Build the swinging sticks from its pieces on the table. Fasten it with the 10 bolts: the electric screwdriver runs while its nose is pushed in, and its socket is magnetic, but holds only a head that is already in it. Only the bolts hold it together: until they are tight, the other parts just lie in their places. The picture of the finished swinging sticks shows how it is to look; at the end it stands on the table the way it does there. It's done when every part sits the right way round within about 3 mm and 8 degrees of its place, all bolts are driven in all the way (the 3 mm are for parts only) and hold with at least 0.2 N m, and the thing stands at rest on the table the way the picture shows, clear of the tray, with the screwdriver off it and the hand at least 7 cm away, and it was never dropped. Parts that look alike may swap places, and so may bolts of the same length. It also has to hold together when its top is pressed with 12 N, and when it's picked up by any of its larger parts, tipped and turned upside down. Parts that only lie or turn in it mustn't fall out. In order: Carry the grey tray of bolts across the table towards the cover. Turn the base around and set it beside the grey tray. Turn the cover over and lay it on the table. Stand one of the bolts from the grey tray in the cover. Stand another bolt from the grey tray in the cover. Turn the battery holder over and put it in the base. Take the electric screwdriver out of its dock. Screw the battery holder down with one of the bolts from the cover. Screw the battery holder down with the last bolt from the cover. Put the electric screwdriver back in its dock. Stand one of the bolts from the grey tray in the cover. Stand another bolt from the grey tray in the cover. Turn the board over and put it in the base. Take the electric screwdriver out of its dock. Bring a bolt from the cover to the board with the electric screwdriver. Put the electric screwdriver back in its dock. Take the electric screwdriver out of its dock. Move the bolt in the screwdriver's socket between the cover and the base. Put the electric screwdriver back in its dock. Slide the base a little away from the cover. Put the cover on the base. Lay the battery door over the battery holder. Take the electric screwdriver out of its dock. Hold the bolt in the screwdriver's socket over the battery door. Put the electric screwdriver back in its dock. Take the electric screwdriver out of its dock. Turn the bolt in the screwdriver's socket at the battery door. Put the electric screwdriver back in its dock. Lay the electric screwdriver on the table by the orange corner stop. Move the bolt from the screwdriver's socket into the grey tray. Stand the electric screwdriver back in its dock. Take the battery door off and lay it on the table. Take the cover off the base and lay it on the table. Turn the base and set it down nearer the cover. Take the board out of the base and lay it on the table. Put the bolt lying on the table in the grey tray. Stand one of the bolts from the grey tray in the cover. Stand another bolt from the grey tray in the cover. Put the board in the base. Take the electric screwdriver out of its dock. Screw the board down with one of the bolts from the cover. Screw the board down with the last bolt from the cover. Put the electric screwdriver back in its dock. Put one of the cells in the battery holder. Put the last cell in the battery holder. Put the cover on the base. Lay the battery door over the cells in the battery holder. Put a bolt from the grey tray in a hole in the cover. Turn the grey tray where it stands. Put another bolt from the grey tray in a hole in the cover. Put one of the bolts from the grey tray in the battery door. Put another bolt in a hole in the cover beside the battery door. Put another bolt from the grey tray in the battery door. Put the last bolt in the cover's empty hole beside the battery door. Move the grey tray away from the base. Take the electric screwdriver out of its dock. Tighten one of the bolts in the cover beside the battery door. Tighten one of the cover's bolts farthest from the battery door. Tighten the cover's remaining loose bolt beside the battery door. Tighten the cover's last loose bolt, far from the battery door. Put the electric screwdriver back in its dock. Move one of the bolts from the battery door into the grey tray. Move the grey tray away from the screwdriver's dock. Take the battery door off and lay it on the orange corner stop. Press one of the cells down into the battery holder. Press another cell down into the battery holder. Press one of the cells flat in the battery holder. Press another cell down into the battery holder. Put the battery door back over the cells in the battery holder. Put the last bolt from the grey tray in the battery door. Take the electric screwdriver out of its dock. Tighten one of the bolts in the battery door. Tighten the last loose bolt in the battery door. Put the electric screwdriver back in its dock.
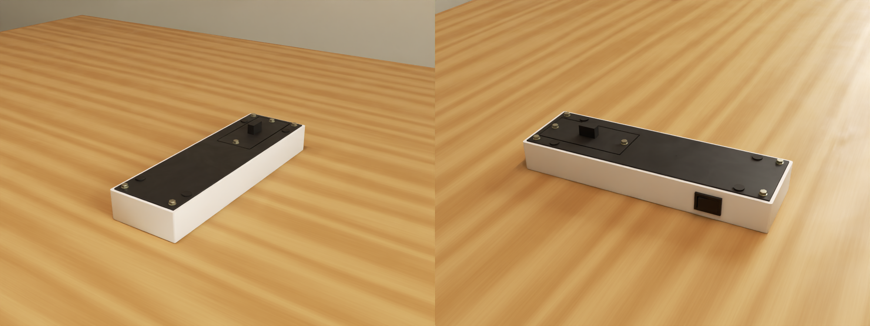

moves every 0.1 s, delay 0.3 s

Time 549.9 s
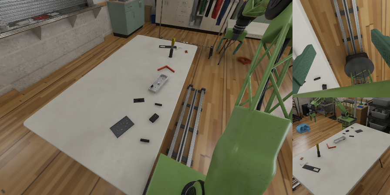C550 R648604453499600499591501458104e604509350 E525550

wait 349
R498503498500501500500
R491510494500505500500
R484518490500508500500
R477526487500511500500
R473532484500514500500
R471533482500515500500
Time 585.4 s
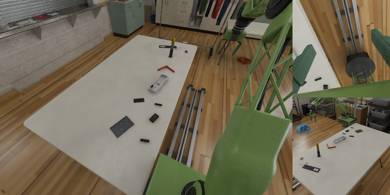C550 R646606452499600499589501454104e603509350 E526550

R471532481500515500500
R471533482500515500500
R471534483500515500500
R471536483500515500500
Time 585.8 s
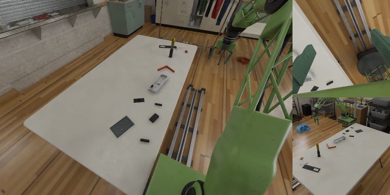C550 R635620445499600499578501438104e598505348 E525550

R472536482500515500500
R472535481500515501500
R472535480500515501500
R472534479500515500500
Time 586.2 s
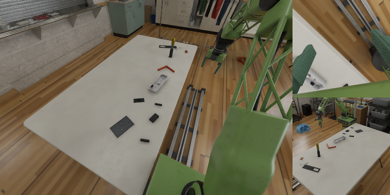C550 R622635437499600500561501421104e592503348 E525550

R472533479499514500500
R474531481500513500500
R478526485500511500500
R484518490500508500500
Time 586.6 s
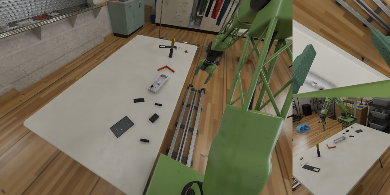C550 R610651428498600500541501409104e588504350 E526550

R491512494500505501500
R496506497500503501500
R498502499
hold
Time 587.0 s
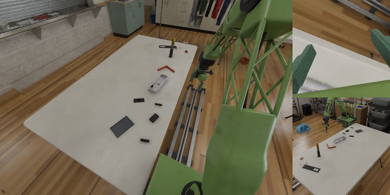C550 R600663422499600500524501403104e584506353 E525550

hold
hold
hold
hold
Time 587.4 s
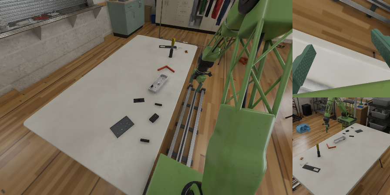C550 R599664421498600500522501402104e583507354 E526550

hold
B499500501
B493500506
R500500500 B484500514
B473500522
B464501530
B457502537
B450503542
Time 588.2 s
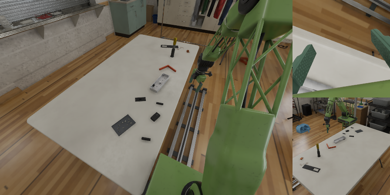C550 R599665421498600500522501402104e583507354 E525550

B444505547
B440508551
B437511553
B436513554
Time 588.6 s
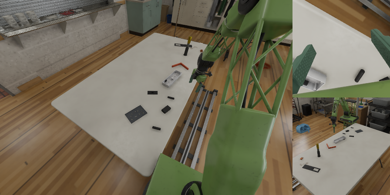C550 R599665421498600500522501402104e583507354 E526550

B437516554
B440518552
B444519550
R501500499500500500500 B449520546
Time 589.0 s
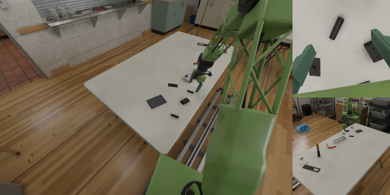C550 R599664421498600500522501402104e583507354 E525550

R500501500 B456520541
B463518535
B470515529
B479512521
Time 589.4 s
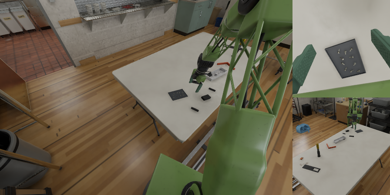C550 R599664421498600500522501402104e583507354 E525550

B487508513
hold
hold
hold
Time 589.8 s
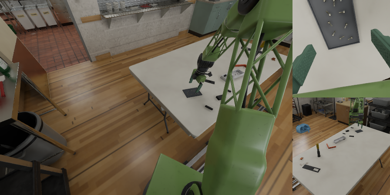C550 R599664421498600500522501402104e584507354 E525550

hold
hold
hold
hold
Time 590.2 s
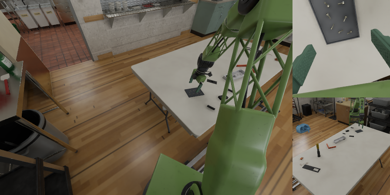C550 R599665421498600500522501402104e583507354 E526550

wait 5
E496500
E476498
E447496
E423494
E417493
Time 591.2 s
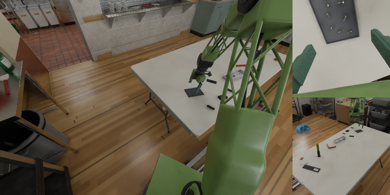C550 R597665422498600500523501403104e582507355 E525550

E434494
hold
hold
hold
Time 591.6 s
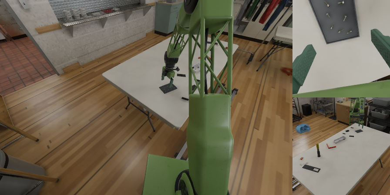C548 R535665442498600500552501414104e541507374 E507548

hold
hold
hold
hold
hold
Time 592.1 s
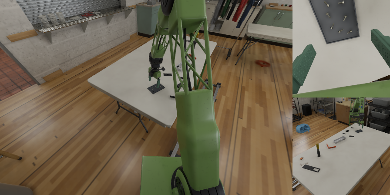C548 R516665444498600499559501419104e528507377 E502548

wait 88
R501501500
R505508503
R509516507
R512523511500500499500
R513526511
R511524510499500499500
R508519509
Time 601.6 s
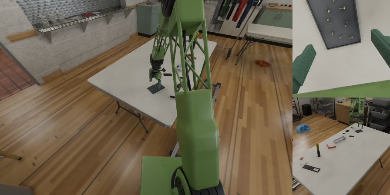C548 R518670447498600499559501419104e529510380 E502548

R504515506
R502512502
R501510500
R501508500
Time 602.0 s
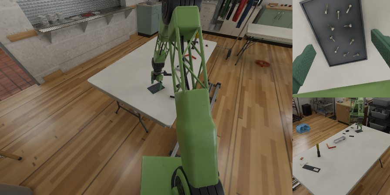C548 R523680451499600498559499419104e531518388 E502548

R501507500
R500505500
hold
hold
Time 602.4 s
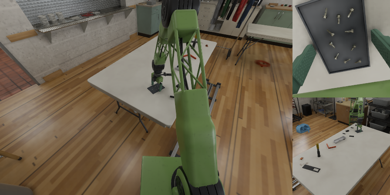C548 R523684451500600498559499419104e531521391 E502548

R500500500500500500484
hold
hold
hold
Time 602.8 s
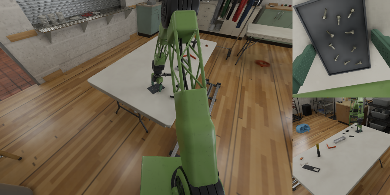C548 R523685451500600499559499419104e531522392 E502548

hold
hold
R500500500500500500490
hold
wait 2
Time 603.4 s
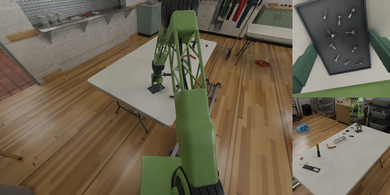C548 R523685451500600499559499419096e531522392 E502548

hold
hold
hold
hold
hold
R500500500
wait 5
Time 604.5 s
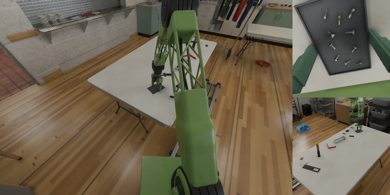C548 R523685451500600499559499419096e531522392 E502548

hold
R500495500
R501485499
R504475498500498500500
R510468498500494500500
R519474497500488500500
R530486493500481501500
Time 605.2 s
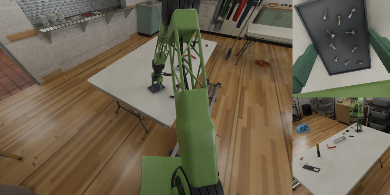C548 R524682451500600498559499420096e531520390 E502548

R537496492500477501500
R539498492500476500500
R536497493500476500500
R532496493500478500500
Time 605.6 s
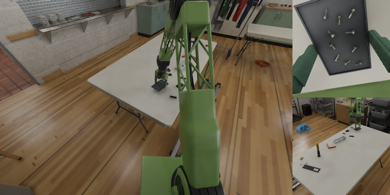C548 R534674449499600499577500436096e537513385 E502548

R527497493500483500500
R520497494500488500500
R513497497500492500500
R507497498
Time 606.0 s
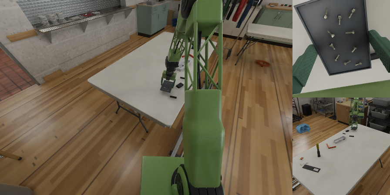C548 R549674445500600499594500466096e548512384 E502548

R503497499500499500500
hold
hold
hold
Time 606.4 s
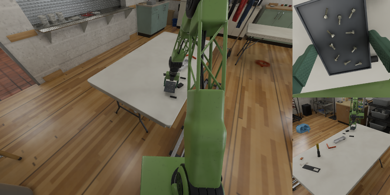C548 R554674444500600499597500476096e552511383 E502548

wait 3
R500494500
R500488500e500491500
R500484500
R500487500e500489501
hold
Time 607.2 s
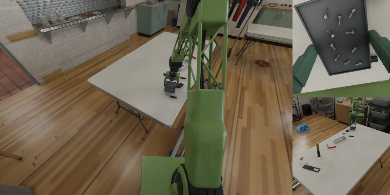C548 R554673444500600499597500476096e553511383 E502548

hold
hold
hold
hold
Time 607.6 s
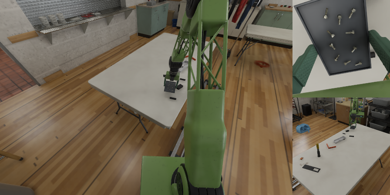C548 R554674444500600499597500476096e553511383 E502548

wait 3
B503498501
B508495503
R500497500 B514492505
B519488507
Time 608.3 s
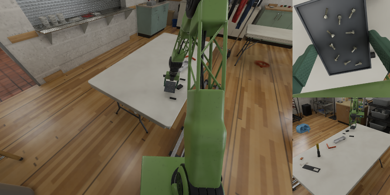C548 R554674444500600499597500476096e553511383 E502548

B523485509
B528482511
B533479512
B537476514
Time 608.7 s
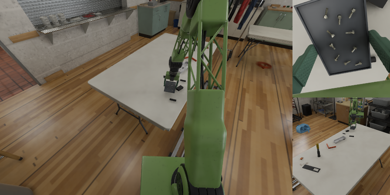C548 R554674444500600499597500476096e553511383 E502548

B540473515
B544470517
B547467518
B549464519
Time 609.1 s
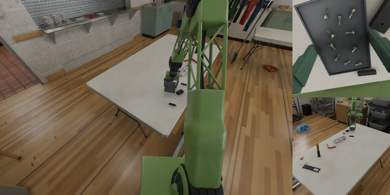C548 R554674444500600499597500476096e553511383 E502548

B551462520
B553460521
B553457522
B554455522
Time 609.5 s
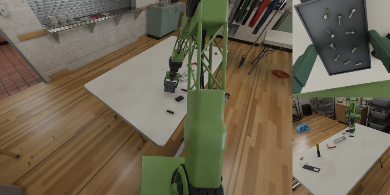C548 R554674444500600499597500476096e553511383 E502548

B554455522
B553453522
B552452522
B551452522
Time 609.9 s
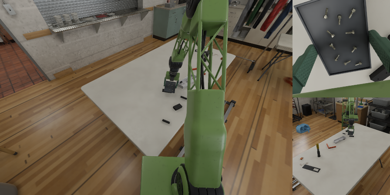C548 R554674444500600499597500476096e553511383 E502548

B549452522
B547452521
B545453520
B542455519
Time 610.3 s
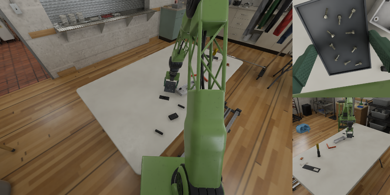C548 R554674444500600499597500476096e553511383 E502548

B539456519
B536459517
B532462516
B528465514
